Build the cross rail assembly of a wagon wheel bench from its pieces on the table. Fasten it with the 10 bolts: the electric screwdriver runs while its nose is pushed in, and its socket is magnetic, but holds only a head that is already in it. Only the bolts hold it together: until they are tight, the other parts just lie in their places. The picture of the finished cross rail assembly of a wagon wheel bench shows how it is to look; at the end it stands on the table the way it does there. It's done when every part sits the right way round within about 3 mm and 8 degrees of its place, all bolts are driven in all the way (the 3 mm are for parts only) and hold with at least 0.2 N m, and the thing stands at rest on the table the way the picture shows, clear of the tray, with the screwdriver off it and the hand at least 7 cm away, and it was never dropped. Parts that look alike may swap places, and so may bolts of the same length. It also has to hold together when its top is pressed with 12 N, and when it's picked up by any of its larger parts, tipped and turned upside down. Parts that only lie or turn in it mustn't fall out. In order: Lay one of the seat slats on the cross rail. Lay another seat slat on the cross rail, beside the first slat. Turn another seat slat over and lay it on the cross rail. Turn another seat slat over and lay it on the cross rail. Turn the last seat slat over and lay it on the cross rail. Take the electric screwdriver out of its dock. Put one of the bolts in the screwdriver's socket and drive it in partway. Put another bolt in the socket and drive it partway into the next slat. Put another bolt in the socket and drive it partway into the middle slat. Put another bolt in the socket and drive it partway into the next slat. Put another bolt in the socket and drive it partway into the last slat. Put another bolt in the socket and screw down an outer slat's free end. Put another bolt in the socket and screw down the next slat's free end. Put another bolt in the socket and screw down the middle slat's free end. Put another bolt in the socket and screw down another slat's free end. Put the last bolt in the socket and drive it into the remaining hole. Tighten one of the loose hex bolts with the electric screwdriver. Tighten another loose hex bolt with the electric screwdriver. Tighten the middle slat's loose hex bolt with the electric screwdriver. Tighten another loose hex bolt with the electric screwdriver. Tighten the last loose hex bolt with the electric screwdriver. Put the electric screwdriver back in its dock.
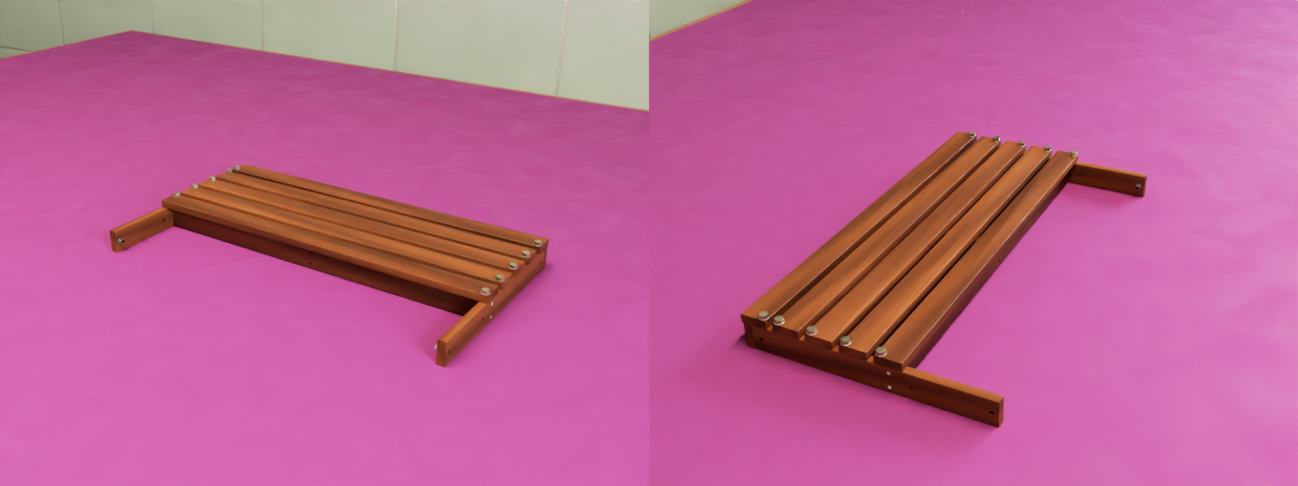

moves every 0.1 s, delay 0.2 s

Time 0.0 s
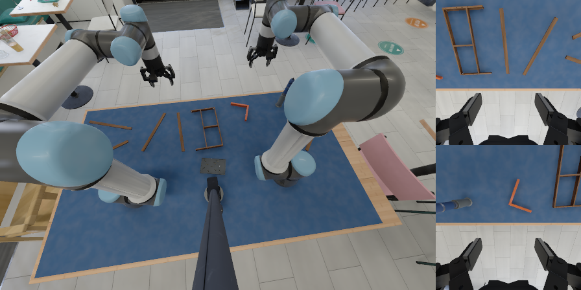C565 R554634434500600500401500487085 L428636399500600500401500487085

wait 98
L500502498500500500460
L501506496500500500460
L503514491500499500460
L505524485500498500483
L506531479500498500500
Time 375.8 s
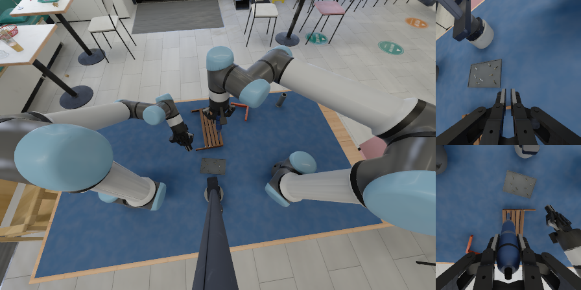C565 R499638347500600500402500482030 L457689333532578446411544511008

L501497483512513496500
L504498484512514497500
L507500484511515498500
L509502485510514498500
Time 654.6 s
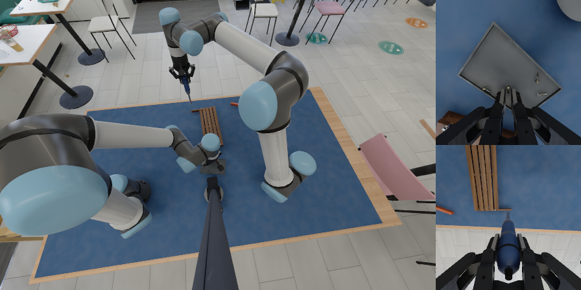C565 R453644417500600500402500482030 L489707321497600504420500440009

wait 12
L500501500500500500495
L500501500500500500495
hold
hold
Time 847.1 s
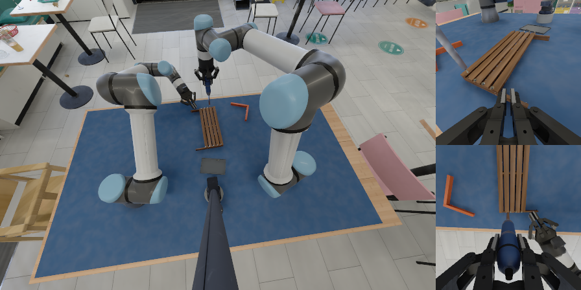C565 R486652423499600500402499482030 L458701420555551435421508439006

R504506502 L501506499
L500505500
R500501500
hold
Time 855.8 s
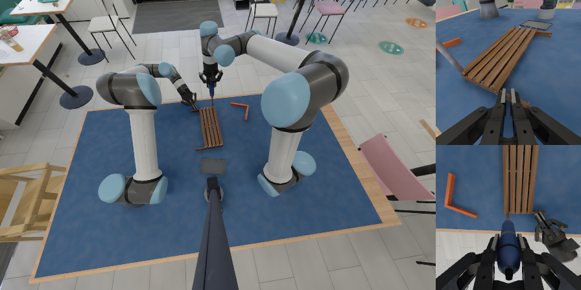C565 R489657423500600500402500482030 L458703420555552435421508439006

hold
hold
hold
hold
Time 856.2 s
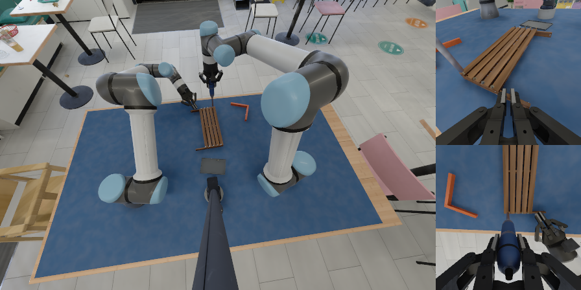C565 R489657423500600500402500482030 L458703420555552435421508439006

hold
hold
hold
hold
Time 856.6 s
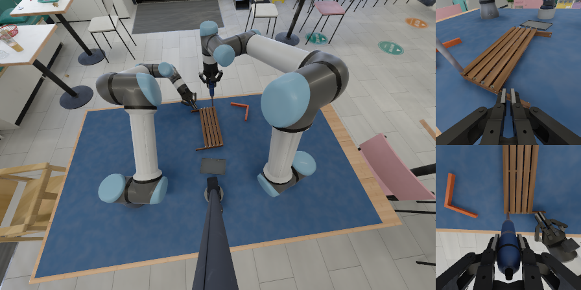C565 R489657423500600500402500482030 L458703420555552435421508439006

hold
hold
hold
hold
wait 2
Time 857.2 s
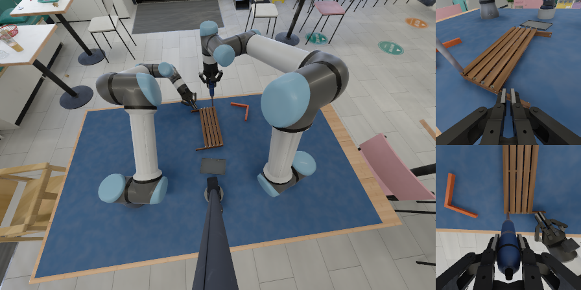C565 R489657423500600500402500482030 L458703420555552435421508439006

hold
hold
hold
hold
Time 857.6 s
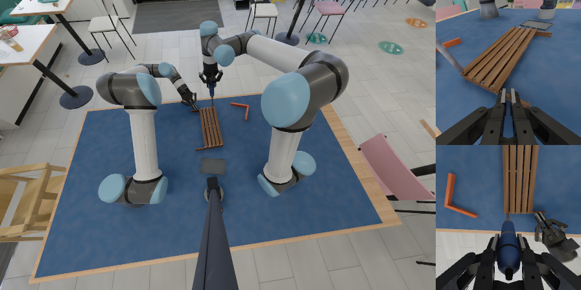C565 R489657423500600500402500482030 L458703420555552435421508439006

hold
hold
hold
hold
hold
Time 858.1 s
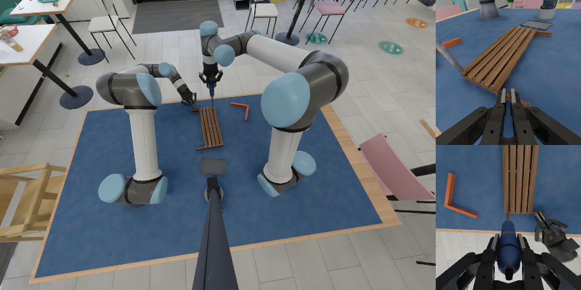C565 R489657423500600500402500482030 L458703420555552435421508439006

hold
hold
hold
hold
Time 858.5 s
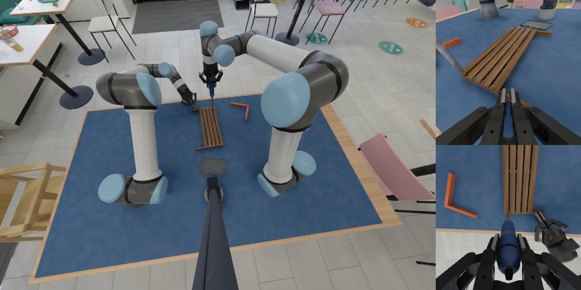C565 R489657423500600500402500482030 L458703420555552435421508439006

hold
hold
hold
hold
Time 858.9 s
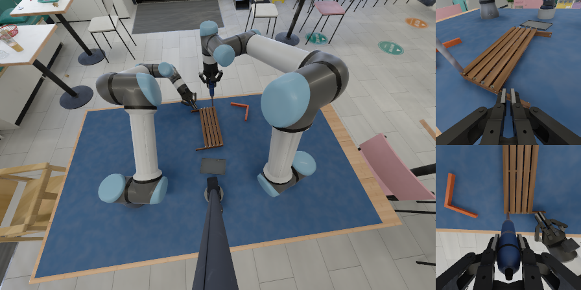C565 R489657423500600500402500482030 L458703420555552435421508439006

hold
hold
hold
hold
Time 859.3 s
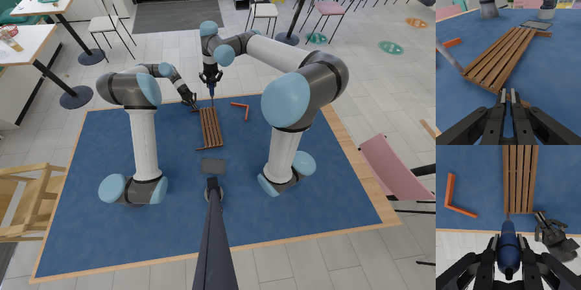C565 R489657423500600500402500482030 L458703420555552435421508439006

hold
hold
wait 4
R500500500
R500501500
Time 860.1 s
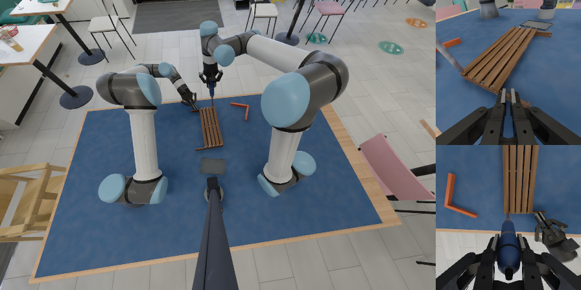C565 R489657423500600500402500482030 L458703420555552435421508439006

R500502500
R500502500
R500502500
hold
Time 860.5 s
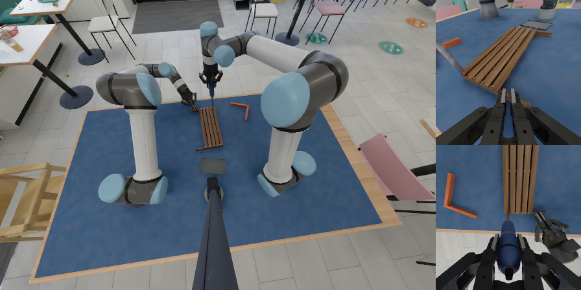C565 R489658423500600500402500482030 L458703420555552435421508439006

R500501500
hold
hold
hold
